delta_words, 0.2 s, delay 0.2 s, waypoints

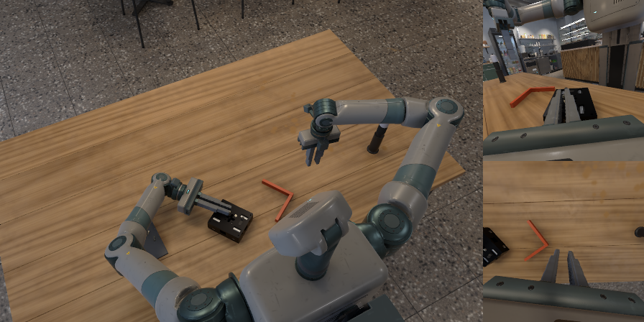R 261 1227 839, 0 100 0, 96 0 28, 21. L -42 1335 700, 94 12 -33, -33 -2 -94, 8. Base. Camera 1403, 1 83 56, 100 -1 0

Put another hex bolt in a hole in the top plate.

R right 0 tipaway 0 L left 1 down 5 away 1 tipnear 1 tipright 2 close 8 B500500500
